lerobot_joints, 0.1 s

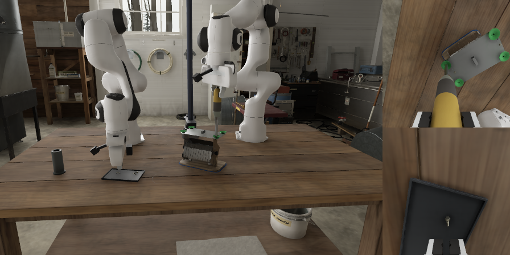R joints -27 21 24 149 -34 15 -64, 479 -331 42, 0 0 -100, -100 -5 0, 7. L joints 16 -7 19 127 3 60 -35, 473 63 328, -1 0 -100, -93 -37 1, 32. Camera 1491 -138 473, -96 9 -27, 9 100 1
{"right_j1.pos": -26.9, "right_j2.pos": 20.7, "right_j3.pos": 23.9, "right_j4.pos": 148.7, "right_j5.pos": -34.5, "right_j6.pos": 14.6, "right_j7.pos": -64.2, "right_grip.pos": 9, "left_j1.pos": 15.9, "left_j2.pos": -6.7, "left_j3.pos": 19.2, "left_j4.pos": 126.5, "left_j5.pos": 2.9, "left_j6.pos": 59.8, "left_j7.pos": -34.5, "left_grip.pos": 40}

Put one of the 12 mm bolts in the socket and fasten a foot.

{"right_j1.pos": -26.9, "right_j2.pos": 20.7, "right_j3.pos": 23.9, "right_j4.pos": 148.7, "right_j5.pos": -34.5, "right_j6.pos": 14.6, "right_j7.pos": -64.2, "right_grip.pos": 11, "left_j1.pos": 15.8, "left_j2.pos": -6.6, "left_j3.pos": 19.2, "left_j4.pos": 127.3, "left_j5.pos": 2.7, "left_j6.pos": 58.5, "left_j7.pos": -34.5, "left_grip.pos": 1}
